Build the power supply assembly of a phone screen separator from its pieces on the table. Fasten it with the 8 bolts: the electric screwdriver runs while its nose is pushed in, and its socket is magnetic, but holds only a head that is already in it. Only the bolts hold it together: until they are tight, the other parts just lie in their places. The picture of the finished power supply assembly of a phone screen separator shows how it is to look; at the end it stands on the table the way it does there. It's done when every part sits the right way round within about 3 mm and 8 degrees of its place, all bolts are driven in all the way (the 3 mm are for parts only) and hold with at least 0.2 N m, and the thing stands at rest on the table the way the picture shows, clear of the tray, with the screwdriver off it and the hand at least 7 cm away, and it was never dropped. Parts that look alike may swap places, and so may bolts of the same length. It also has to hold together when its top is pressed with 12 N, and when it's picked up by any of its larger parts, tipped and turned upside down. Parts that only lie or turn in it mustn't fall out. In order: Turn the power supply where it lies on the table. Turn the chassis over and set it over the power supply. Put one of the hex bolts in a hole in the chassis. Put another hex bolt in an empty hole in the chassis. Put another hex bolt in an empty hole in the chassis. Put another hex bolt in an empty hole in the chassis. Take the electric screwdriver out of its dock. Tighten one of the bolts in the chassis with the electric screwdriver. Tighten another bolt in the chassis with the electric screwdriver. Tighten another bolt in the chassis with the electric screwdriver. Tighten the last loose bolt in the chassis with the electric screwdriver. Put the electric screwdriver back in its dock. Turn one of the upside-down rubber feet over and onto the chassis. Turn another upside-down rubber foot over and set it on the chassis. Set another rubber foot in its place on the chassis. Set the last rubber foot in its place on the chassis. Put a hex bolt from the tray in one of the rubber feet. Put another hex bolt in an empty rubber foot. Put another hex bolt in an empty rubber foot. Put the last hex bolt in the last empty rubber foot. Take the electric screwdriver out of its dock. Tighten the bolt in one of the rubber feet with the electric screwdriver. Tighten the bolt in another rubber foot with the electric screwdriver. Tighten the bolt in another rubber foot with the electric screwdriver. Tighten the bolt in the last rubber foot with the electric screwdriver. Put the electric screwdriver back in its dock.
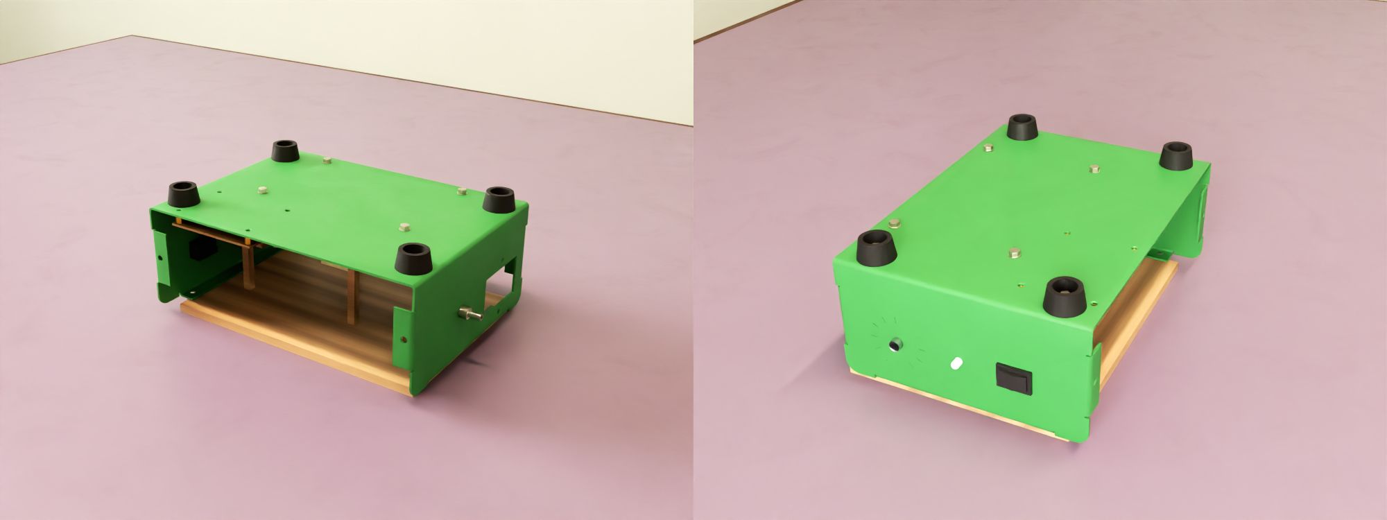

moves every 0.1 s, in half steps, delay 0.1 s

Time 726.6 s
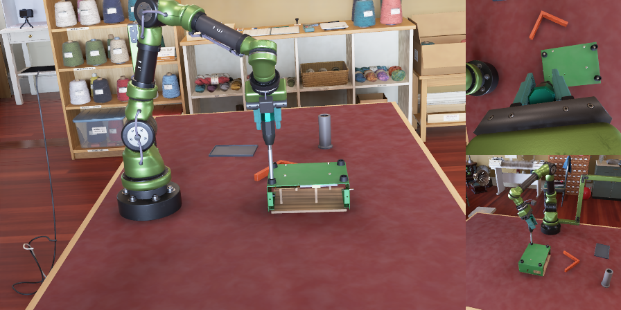C520 R513614615503587549600500494036e450541627

R507486572
R510492582
R510498580
R508504570
R505506549
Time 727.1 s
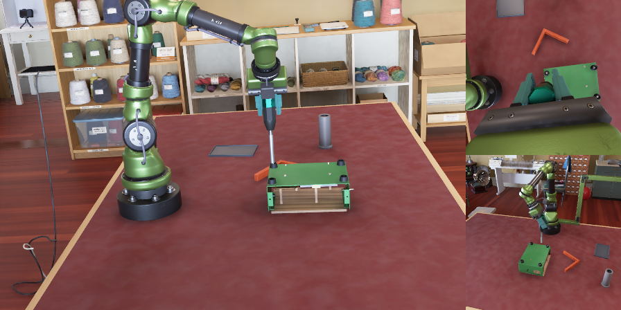C520 R515611634503587550600500494036e443540629

R502506527
R502504512
hold
hold
hold
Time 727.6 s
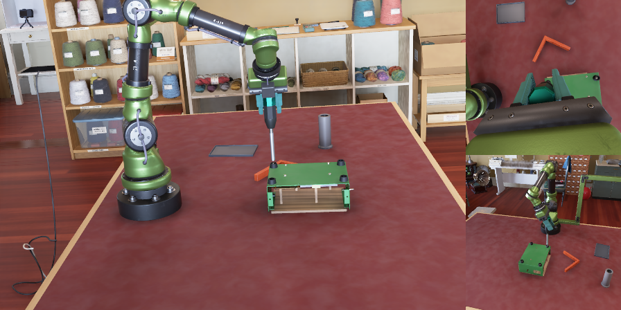C520 R516612641503587550600500494036e442540630

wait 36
R500500500
R500504502
R502506502
R502508502
R500508500
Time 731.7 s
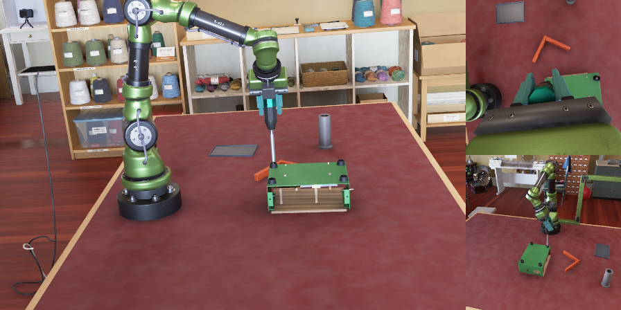C520 R516614641503587550600500494036e443540630

R500506500
R500504500
hold
hold
R498504498
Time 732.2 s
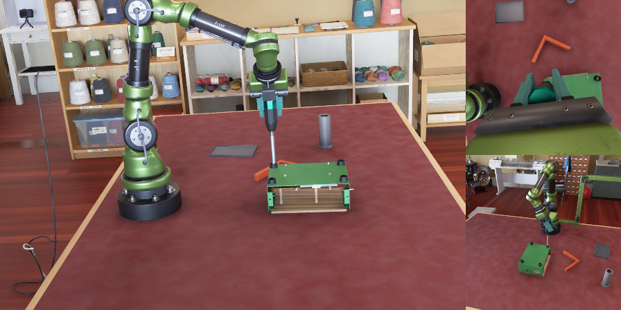C520 R516615641503587550600500494036e443540630

R499504496
hold
R498504498
hold
R498502498
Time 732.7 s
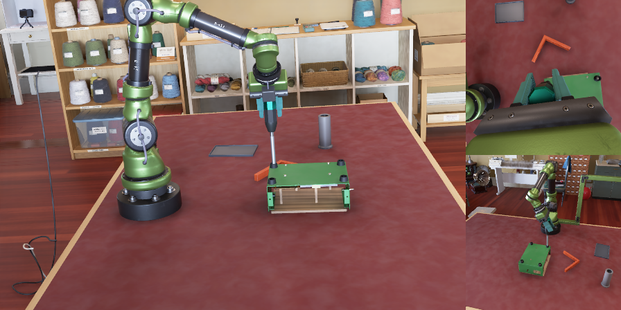C520 R516615641504586550600499494036e443540630

R498502498
hold
hold
hold
hold
